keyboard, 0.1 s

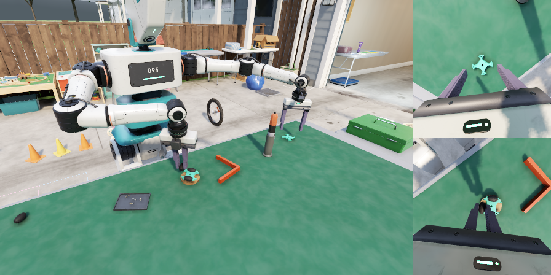R -90 516 700, 2 98 18, 98 1 -18, 20. L 478 514 1059, 0 100 1, -99 -1 12, 92. Base. Camera 583, 1 48 88, 100 -2 0

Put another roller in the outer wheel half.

R> d1 f6 w1 x5
